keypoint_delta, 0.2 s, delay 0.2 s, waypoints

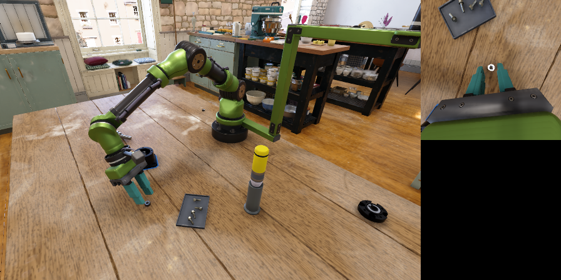R -189 459 434, 37 92 -16, -38 -1 -92, 30. Camera 494, 1 52 85, 100 -1 0

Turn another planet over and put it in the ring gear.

R520485494446518521446518521
